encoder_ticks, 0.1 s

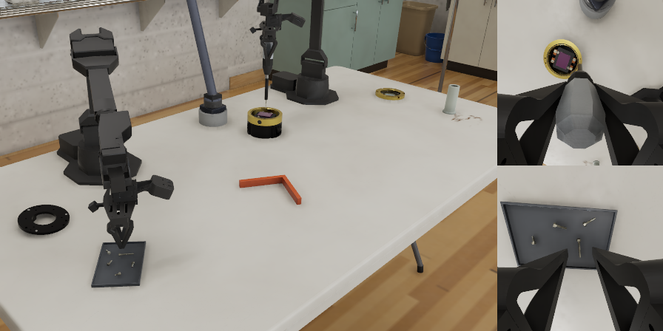R joints -25 23 93 0 64 -83, 458 -657 44, 0 1 -100, -84 54 0, 30. L joints 76 2 84 -1 94 -57, 150 109 242, 1 0 -100, -72 69 -1, 33. Camera 1310 -1138 703, -63 63 -45, 70 71 2
1760,2309,3111,2051,2774,1103,30,2916,2074,3001,2041,3113,1394,33

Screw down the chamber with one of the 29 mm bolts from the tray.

1760,2309,3111,2051,2774,1103,30,2916,2074,3005,2041,3109,1394,29
